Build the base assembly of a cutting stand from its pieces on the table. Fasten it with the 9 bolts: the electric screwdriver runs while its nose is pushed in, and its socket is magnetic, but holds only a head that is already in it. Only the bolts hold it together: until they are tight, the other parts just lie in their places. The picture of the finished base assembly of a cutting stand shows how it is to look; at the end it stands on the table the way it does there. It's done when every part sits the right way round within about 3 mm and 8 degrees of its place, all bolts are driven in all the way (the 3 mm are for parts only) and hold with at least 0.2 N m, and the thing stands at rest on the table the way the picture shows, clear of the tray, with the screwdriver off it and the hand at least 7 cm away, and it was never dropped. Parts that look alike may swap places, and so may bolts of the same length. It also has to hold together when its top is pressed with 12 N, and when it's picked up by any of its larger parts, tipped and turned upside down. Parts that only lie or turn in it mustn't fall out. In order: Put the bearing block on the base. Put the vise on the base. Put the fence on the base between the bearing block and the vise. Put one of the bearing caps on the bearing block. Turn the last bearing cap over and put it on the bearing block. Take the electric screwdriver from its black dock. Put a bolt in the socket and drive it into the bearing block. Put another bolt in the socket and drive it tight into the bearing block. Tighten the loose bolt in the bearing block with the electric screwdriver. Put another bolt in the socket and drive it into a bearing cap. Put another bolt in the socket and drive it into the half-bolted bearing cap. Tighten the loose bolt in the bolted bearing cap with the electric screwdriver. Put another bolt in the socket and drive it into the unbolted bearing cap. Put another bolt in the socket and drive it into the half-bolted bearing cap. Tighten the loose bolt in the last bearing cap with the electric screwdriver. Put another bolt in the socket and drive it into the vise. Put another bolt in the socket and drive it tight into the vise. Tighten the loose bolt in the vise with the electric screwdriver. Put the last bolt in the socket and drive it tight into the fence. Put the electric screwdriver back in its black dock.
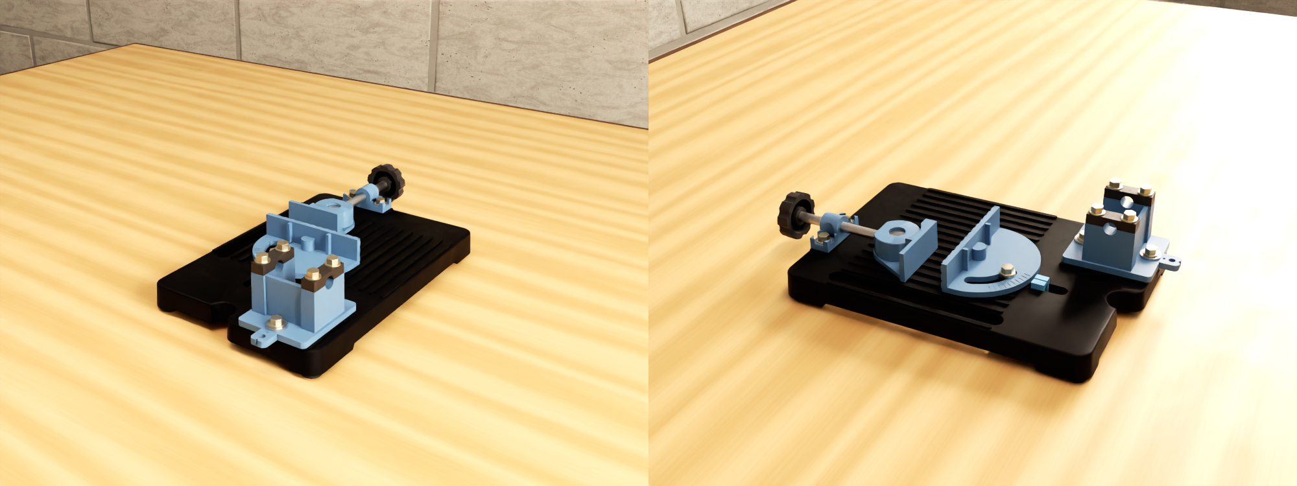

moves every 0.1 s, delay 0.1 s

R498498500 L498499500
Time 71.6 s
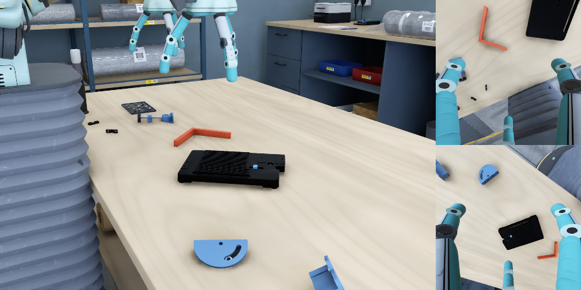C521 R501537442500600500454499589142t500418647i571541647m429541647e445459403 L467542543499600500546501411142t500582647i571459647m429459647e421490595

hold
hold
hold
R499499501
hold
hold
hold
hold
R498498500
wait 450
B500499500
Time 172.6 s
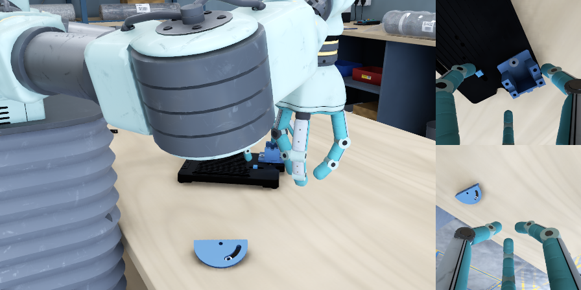C521 R535563385500600500561500421025t500479647i518511646m482511646e502520325 L538598498503600502516498599115t500566647i557467647m444467647e467535513

L498476500
L498481500
L497488500
hold
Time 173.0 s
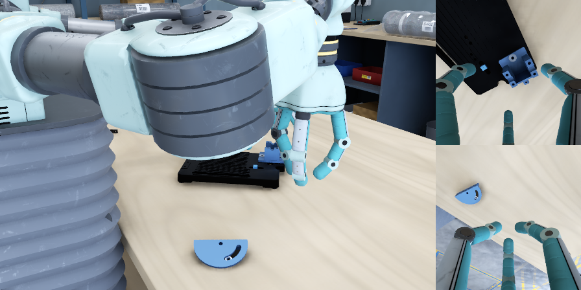C521 R535563385500600500561500421025t500479647i518511646m482511646e502520325 L538592498503600501516498599115t500566647i557467647m444467647e467531514

hold
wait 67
L498498500t500497500i496502500m503502500
L498494500t500490500i490506500m509506500
L498489500t500490500i490506500m509506500
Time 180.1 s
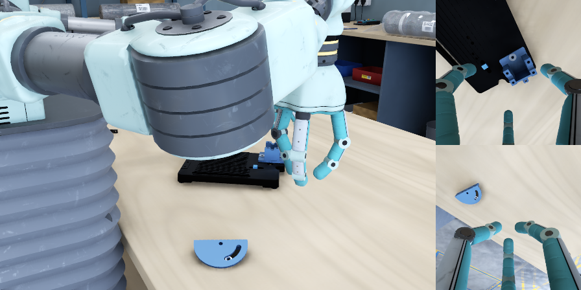C521 R535563385500600500561500421025t500479647i518511646m482511646e502520325 L538590498503600501516498599112t500564647i555468647m445468647e467531514

L497484502t500491500i490506500m510505500
L495483506500499500500t500494500i490506500m510505500
L489487514500497500500t500496500i490506500m510505500
L483494524500494500500t500495500i490506500m510506500
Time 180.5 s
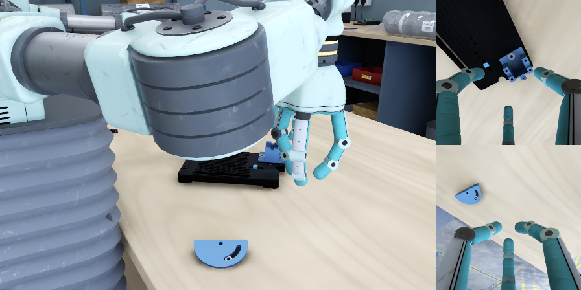C521 R535563385500600500561500421025t500479647i518511646m482511646e502520325 L537585500503600502515498599083t500553647i541476647m458476647e466527517

L474498536499492501500t500493500i490506500m510506500
L468499544499491501500t500491500i490506500m510506500e475508543
L464499550499490501500t500489500i495502500m505503500
L463499552499489501500t500488500i496502500m505503500
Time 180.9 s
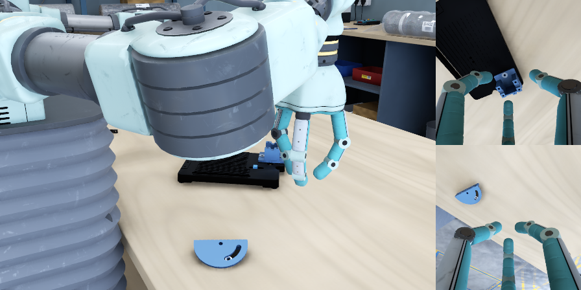C521 R535563385500600500561500421025t500479647i518511646m482511646e502520325 L529585512502600501506499600063t500545647i532482647m468481647e460528528

L463498553499489501500t500497499i496502499m505503499
L462498552499489502500t500490497i484510495m516510495
L461499552499489502500t500481493i474515488m526515488
L461499553499489502500t500478493i474515487m525515487
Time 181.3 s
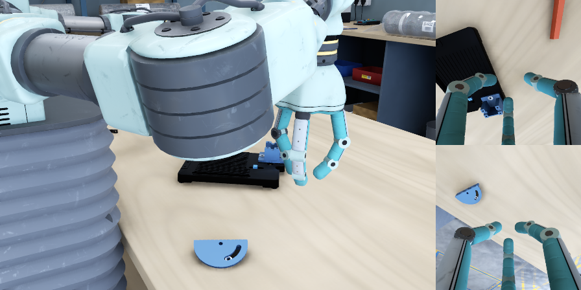C521 R535563385500600500561500421025t500479647i518511646m482511646e502520325 L516585531501600501492500600041t500535645i522487644m478487645e448530545

L461499553500489501500t500503503i511494504m489493504
L462499553500488501500i520488509
L463499553500488501500t500513505
R499499500 L463499553499489502500
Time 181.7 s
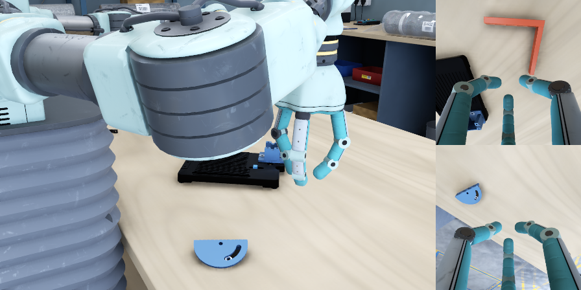C521 R534563385500600500561500421025t500479647i518511646m482511646e502520325 L502585551500600500477500597040t500531646i523487645m477487646e433530556

L463499553499489502500
L463499553500489502500
L463499553500489501500
L463499553500489501500
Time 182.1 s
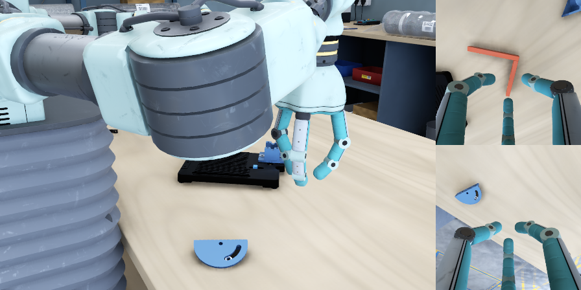C521 R535564385500600500561500421025t500479647i518511646m482511646e502520325 L489585570497600499464500593049t500533646i528484647m472483647e421529563

L463498553500489501500
L463498552500489501500
L463498552501489502500
L464499551501489502500
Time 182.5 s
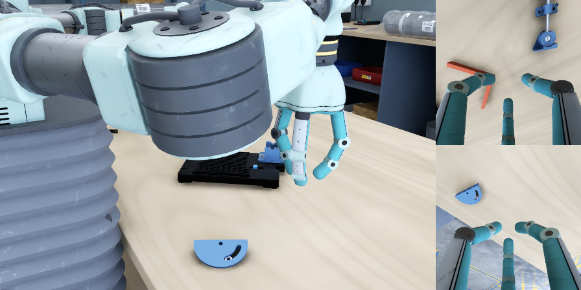C521 R535563385500600500561500421025t500479647i518511646m482511646e502520325 L476585589496600498451500587049t500533646i528483647m472483647e412527567

L466499548501490501500
L469500543501491501500
L476505532500493501500
L483512521500495501500
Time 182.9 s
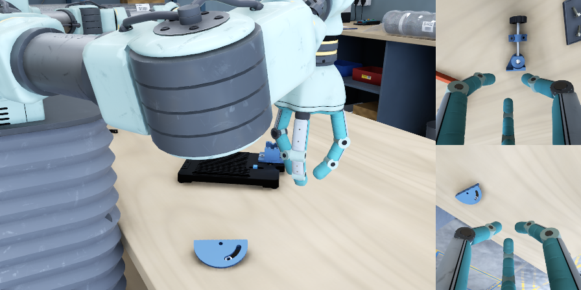C521 R534563385500600500561500421025t500479647i518511646m482511646e502520325 L464585606495600498441499581050t500533646i528483647m472483647e408526569

L491522510
L496528504501499500500
L498525500
L499517499
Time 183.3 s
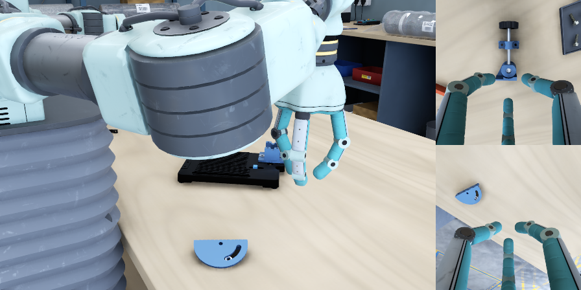C521 R535563385500600500561500421025t500479647i518511646m482511646e502520325 L461594611494600498438498579050t500533646i528483647m472483647e409529568

L499507499
hold
L499499499
hold
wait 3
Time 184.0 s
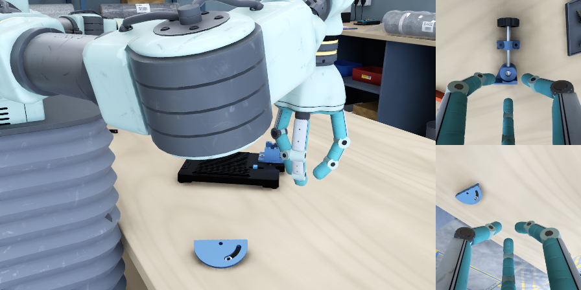C521 R535563385500600500561500421025t500479647i518511646m482511646e502520325 L461597611494600498438498579050t500533646i528483647m472483647e409532568

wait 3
L498499499
L498502499
L498506499
L498514499
L497522498
L497524498
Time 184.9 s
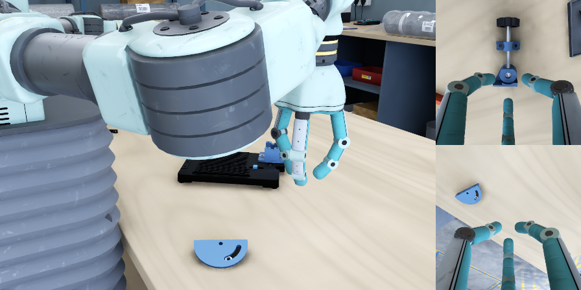C521 R534563385500600500561500421025t500479647i518511646m482511646e502520325 L461599611494600498438498579050t500533646i528483647m472483647e409533568

L497521498
L498515499
L498511499
hold
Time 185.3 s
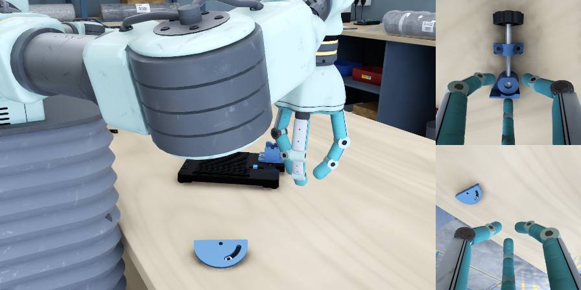C521 R535563385500600500561500421025t500479647i518511646m482511646e502520325 L460608611494600498438498579050t500533646i528483647m472483647e410538567

hold
L499499499
Lt500497500i497502500m503502500
Lt500495500i496503500m505503500
Li496503500
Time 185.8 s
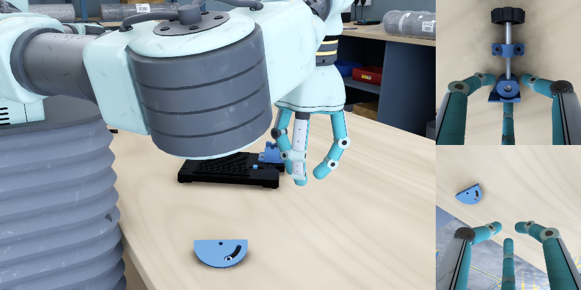C521 R534563385500600500561500421025t500479647i518511646m482511646e502520325 L460609610495600498438498579047t500532646i527484647m473484647e410539566

Lt500495500i496503500m505503500
Lt500495500i495502500m505503500
Lt500495500i495502500m505503500
Lt500499500i499500500m501501500
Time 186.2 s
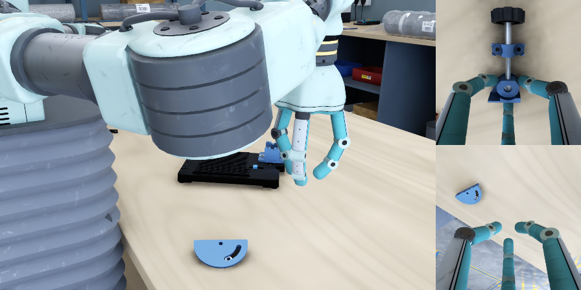C521 R535563385500600500561500421025t500479647i518511646m482511646e502520325 L460609611495600498438498579036t500526647i523487647m478487647e410539566

Lt500497499i495503498m505503498
Lt500493497i491506495m509506495
Lt500491496i488507494m512507494
hold
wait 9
